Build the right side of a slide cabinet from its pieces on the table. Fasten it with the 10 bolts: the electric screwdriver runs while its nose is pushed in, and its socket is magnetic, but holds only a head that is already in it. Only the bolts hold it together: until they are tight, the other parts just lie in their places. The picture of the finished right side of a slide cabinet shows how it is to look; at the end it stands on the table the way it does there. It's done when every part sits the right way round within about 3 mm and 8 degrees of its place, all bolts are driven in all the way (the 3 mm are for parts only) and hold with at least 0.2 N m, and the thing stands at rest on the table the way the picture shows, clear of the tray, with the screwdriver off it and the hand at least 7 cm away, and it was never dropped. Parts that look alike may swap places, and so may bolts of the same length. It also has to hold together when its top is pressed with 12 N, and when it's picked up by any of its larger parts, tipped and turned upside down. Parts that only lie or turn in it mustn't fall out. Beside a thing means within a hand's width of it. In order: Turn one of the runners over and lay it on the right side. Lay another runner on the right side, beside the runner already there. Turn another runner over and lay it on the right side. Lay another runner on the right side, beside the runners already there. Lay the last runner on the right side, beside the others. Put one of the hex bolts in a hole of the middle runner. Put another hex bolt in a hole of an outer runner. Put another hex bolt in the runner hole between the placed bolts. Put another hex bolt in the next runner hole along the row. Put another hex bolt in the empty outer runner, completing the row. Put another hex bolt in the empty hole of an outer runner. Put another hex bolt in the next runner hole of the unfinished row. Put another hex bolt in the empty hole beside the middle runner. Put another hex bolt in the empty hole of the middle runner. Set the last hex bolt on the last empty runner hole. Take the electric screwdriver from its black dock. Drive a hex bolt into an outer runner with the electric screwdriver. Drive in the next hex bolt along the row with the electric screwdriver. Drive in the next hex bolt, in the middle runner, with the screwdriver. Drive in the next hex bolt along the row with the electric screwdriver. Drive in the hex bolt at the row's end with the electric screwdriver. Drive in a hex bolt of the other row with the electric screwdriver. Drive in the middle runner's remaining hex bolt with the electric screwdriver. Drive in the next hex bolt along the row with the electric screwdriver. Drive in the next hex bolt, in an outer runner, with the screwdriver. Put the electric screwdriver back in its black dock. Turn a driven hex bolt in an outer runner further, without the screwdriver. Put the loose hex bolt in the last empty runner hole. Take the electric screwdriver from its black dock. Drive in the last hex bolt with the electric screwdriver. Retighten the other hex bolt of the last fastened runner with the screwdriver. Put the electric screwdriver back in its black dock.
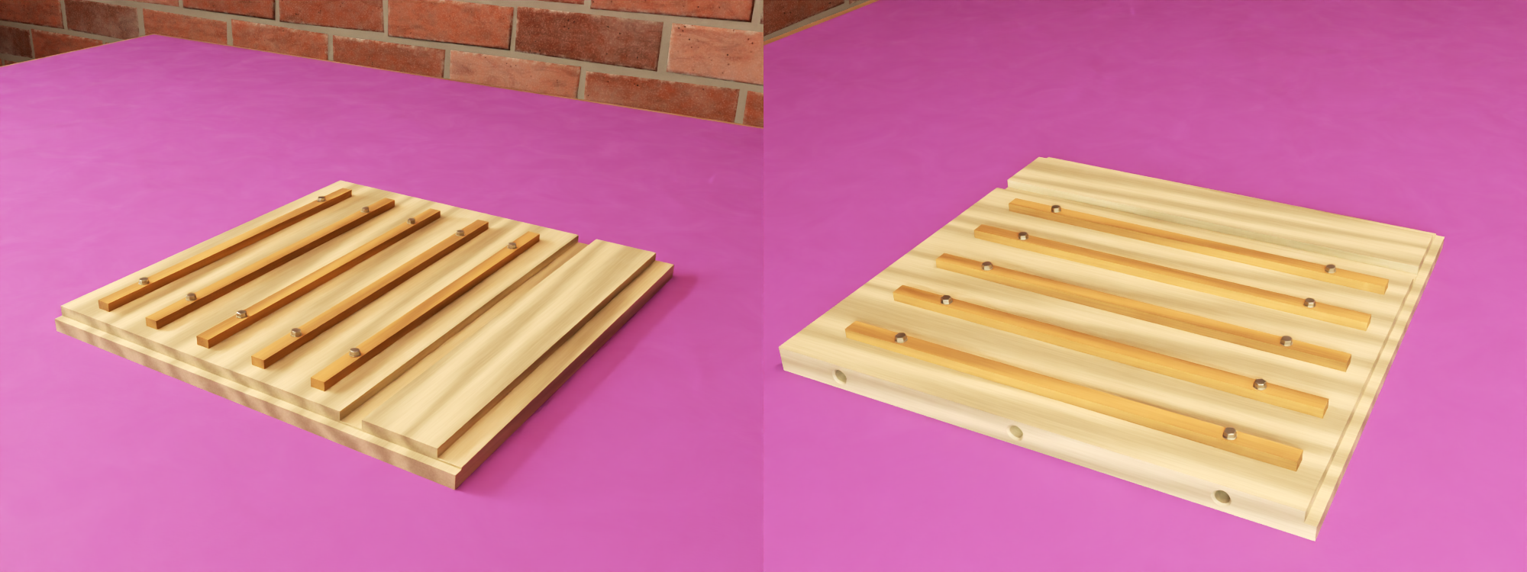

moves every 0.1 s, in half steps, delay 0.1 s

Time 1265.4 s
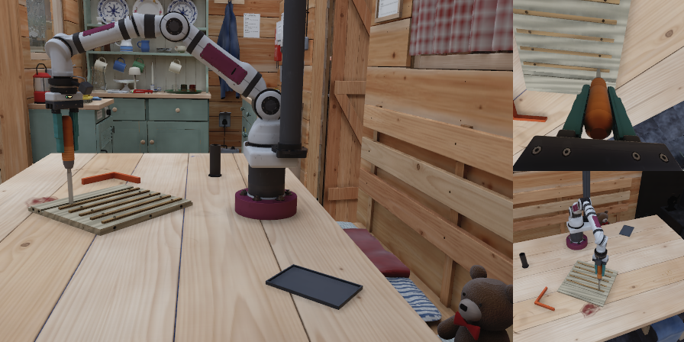C512 R381554548501600500444500417030

hold
hold
hold
R500506500
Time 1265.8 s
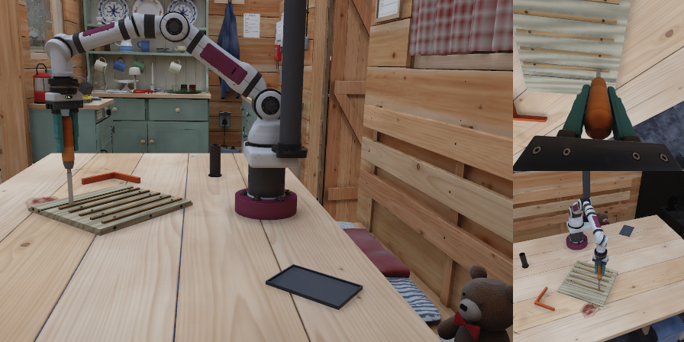C512 R381554548501600500444500417030

hold
hold
R500508500
hold
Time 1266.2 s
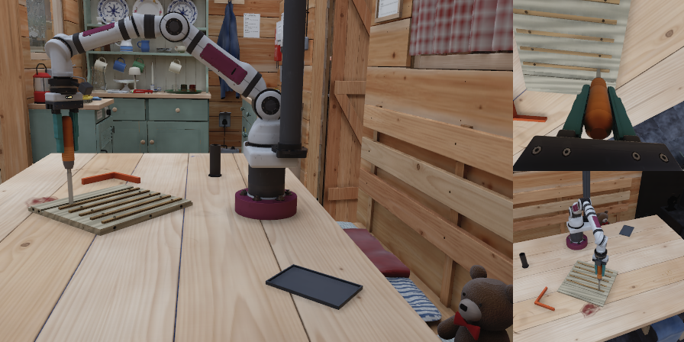C512 R381554548501600500444500417030

hold
hold
hold
hold
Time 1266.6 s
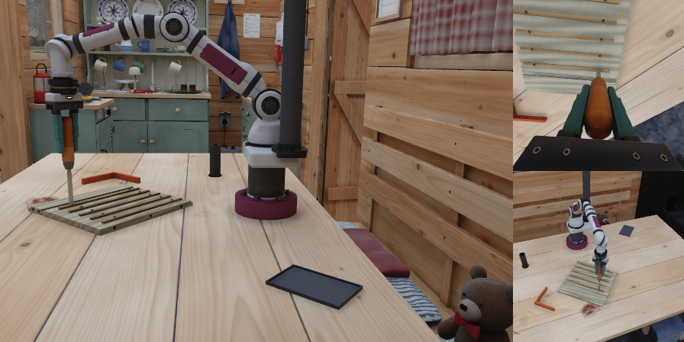C512 R381554548501600500444500417030

hold
hold
hold
R500506500
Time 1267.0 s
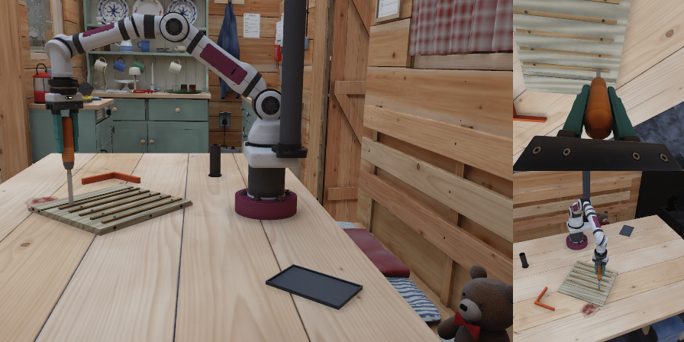C512 R381554548501600500444500417030

hold
hold
R500506500
hold
